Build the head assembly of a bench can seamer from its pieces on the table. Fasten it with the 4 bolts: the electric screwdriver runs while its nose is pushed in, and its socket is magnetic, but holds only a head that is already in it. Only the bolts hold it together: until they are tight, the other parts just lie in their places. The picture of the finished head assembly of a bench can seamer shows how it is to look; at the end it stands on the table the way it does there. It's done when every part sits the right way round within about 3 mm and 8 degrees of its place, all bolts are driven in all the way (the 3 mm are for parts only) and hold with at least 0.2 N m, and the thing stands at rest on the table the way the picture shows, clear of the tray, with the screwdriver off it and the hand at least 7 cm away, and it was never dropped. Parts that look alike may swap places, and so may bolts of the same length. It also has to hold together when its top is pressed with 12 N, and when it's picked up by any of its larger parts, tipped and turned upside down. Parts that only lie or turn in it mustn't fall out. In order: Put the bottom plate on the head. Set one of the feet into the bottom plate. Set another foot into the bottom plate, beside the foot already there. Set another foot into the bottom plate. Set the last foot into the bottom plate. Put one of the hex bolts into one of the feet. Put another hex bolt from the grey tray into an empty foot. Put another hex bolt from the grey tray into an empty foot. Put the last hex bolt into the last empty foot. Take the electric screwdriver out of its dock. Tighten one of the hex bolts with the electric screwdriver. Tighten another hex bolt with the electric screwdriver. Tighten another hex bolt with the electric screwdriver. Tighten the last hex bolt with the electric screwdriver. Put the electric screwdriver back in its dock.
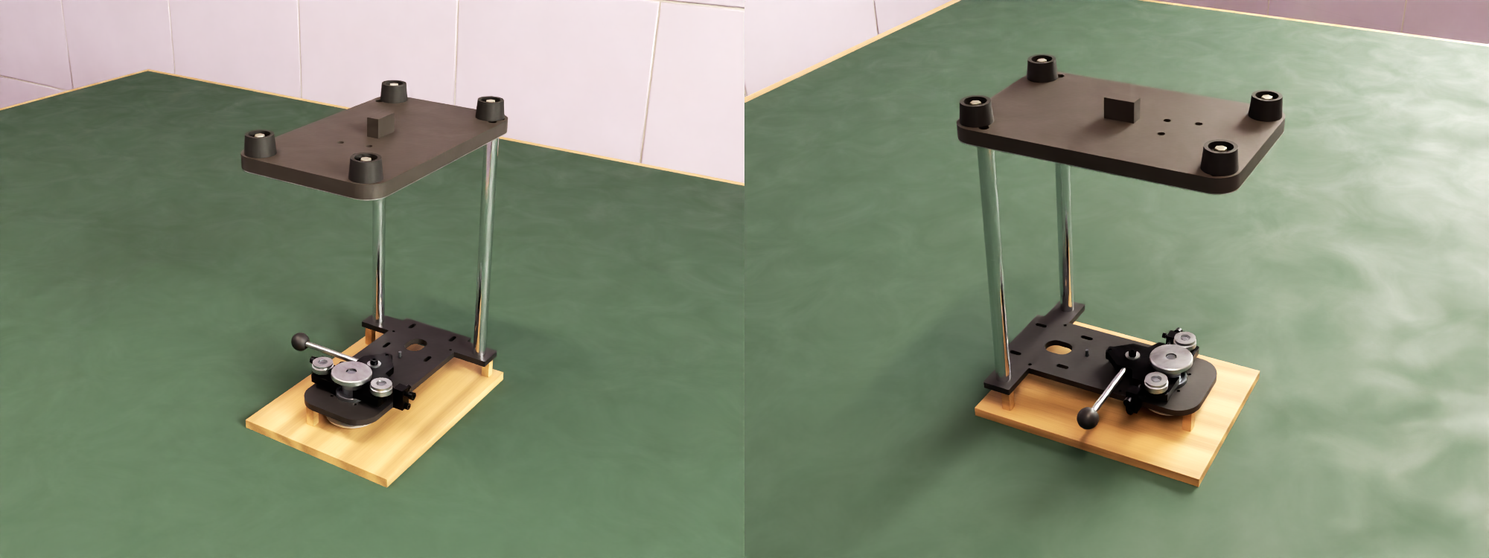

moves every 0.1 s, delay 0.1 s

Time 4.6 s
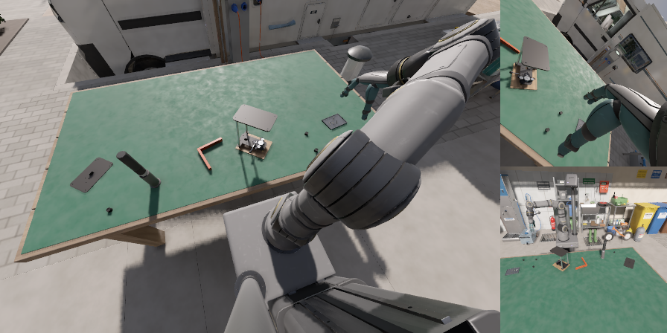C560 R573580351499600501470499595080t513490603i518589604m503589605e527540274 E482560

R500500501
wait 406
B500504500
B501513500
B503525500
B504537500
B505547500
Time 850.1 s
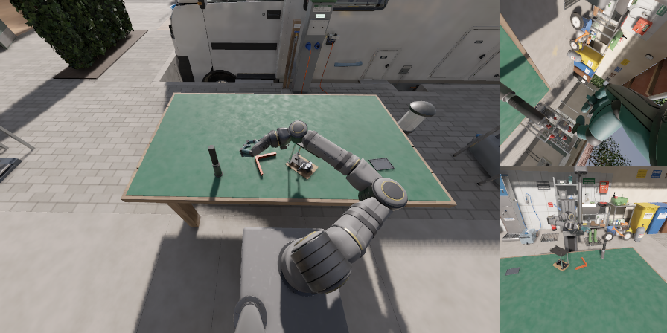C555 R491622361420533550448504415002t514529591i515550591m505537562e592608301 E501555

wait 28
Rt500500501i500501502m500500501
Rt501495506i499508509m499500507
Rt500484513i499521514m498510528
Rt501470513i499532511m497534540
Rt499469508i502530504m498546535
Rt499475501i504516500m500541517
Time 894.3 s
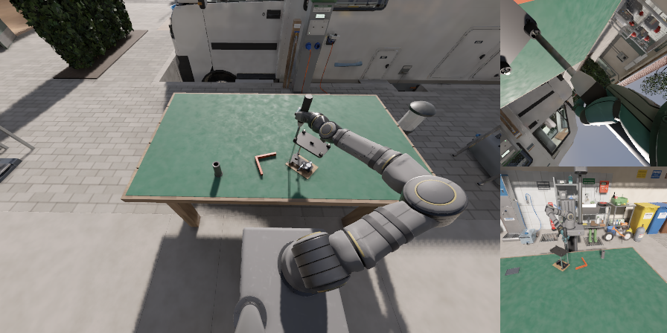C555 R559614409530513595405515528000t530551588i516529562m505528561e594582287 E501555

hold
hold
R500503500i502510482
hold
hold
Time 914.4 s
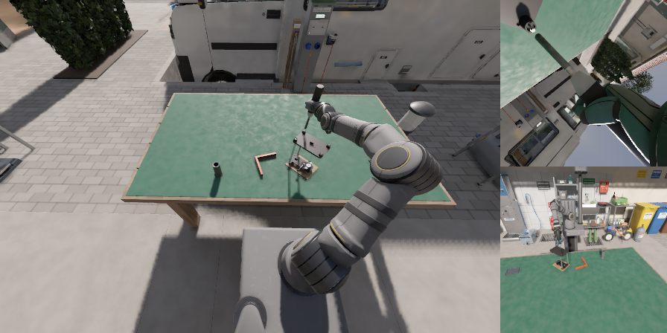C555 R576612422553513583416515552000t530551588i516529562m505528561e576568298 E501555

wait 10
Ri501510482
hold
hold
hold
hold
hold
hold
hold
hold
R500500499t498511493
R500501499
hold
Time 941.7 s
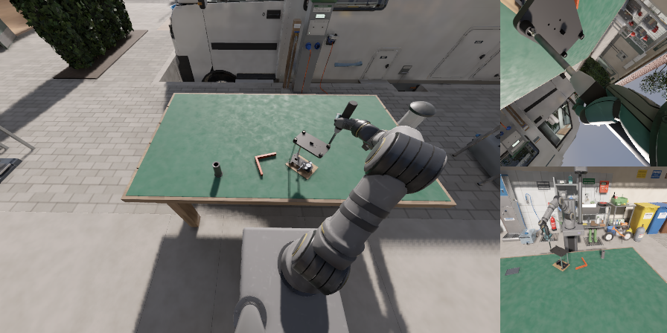C555 R597613398530512595405514528000t530552587i516529562m505528561e566559295 E501555

hold
hold
hold
Rm500509485
hold
hold
hold
Ri501510482
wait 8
R500500500
R500501500m499510485
Ri502510482
R500502500
hold
R499502499
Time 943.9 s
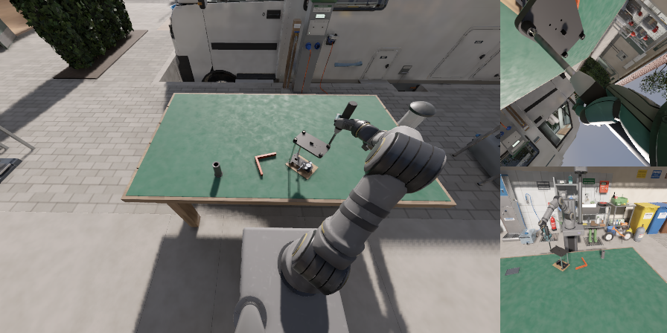C555 R597613398530512595405514528000t530552587i516528562m504528561e566559295 E501555

R499502499m500509485
R499502500
R500502500m501510485
R500502500
hold
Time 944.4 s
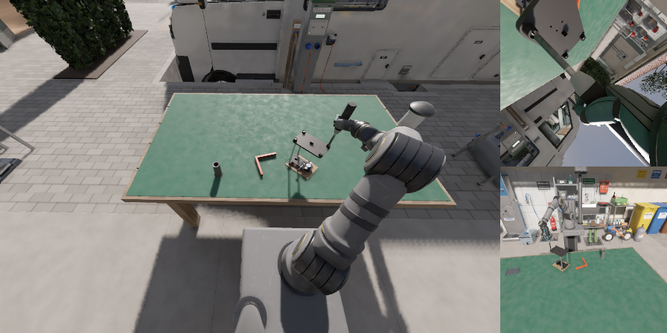C555 R597614398530512595405514528000t530552587i516528562m504528561e566559295 E501555

hold
hold
hold
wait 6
R500503500
hold
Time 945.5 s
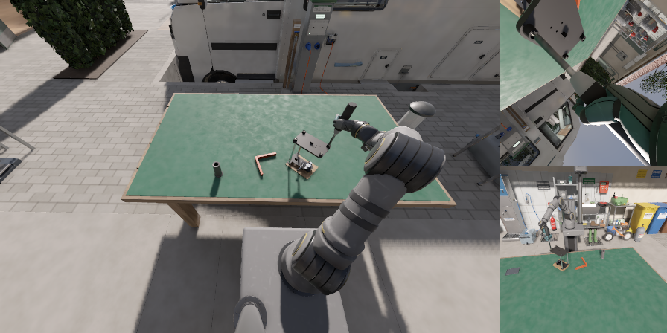C555 R597614398530513595405514528000t530552587i516528562m505528561e566560295 E501555

R500504500
hold
hold
R500503501
R500503501
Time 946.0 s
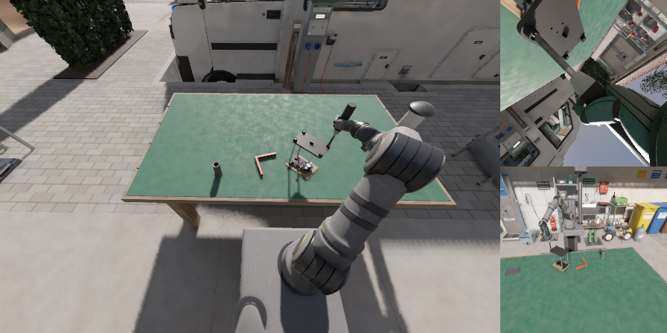C555 R597615398530513595405514528000t530552587i516528562m505528561e567560296 E501555

R500504500
hold
hold
hold
R500504500
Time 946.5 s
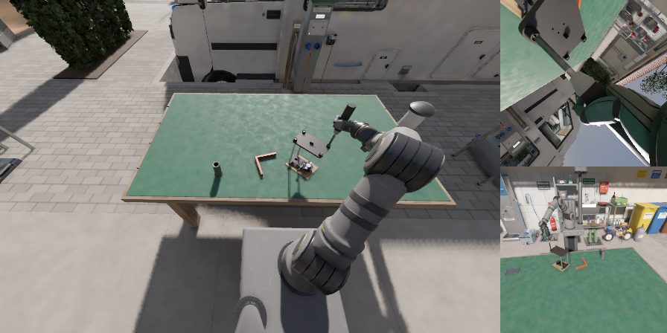C555 R597615398530513595405515528000t530552587i516528562m505528561e567560296 E501555

hold
hold
hold
R500503501
R500504501
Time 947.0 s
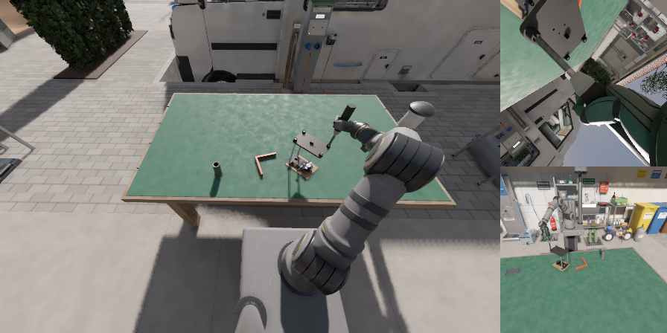C555 R597616398530513595405515528000t530552587i516528562m505528561e567560296 E501555

hold
hold
hold
hold
R500503500
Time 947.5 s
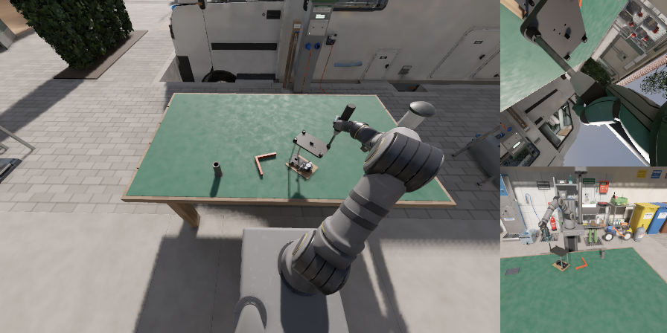C555 R597616398530513595405515528000t530552587i516528562m505528561e567560296 E501555

hold
R500504500
hold
hold
hold
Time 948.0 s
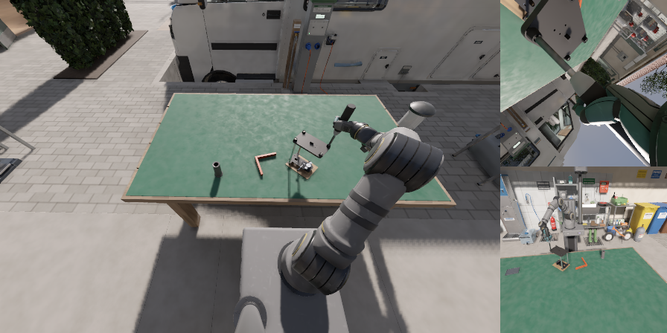C555 R597616398530513595405515528000t530552587i516528562m505528561e567560296 E501555

hold
hold
hold
R500504500
hold
